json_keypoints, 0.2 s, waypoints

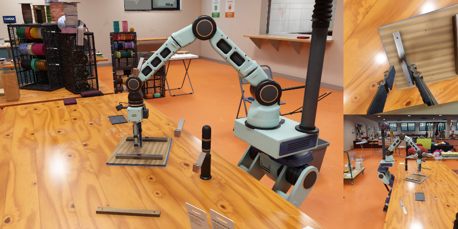R 511 -238 80, 0 0 -100, -51 -86 0, 38. Base. Camera 891 933 620, -40 -86 -31, -90 43 -2
{"arm": {"points": [511.3, -238.3, 200.0, 526.0, -213.1, 80.1, 496.7, -263.0, 79.9]}, "base": [0.0, 0.0, 0.000]}

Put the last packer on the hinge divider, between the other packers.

{"arm": {"points": [523.8, -210.6, 210.7, 538.4, -185.4, 90.8, 509.0, -235.2, 90.7]}}
